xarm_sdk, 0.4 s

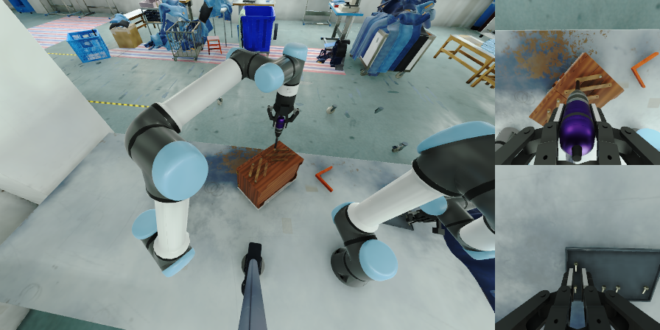R 306 -761 37, 1 1 -100, 8 100 1, 9. L 524 -47 377, -1 1 -100, 0 -100 -1, 35. Camera -87 11 856, 60 9 -80, 15 -99 0
right.set_servo_cartesian([305.6, -760.8, 36.7, 179.5, 0.3, 175.4])
right.set_gripper_position(91)
left.set_servo_cartesian([524.4, -47.5, 376.5, -179.2, 0.7, -0.1])
left.set_gripper_position(353)

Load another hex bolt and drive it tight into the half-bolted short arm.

right.set_servo_cartesian([306.1, -761.4, 34.9, 179.6, 0.3, 175.5])
right.set_gripper_position(95)
left.set_servo_cartesian([525.4, -47.3, 375.5, -179.2, 0.7, -0.1])
left.set_gripper_position(256)
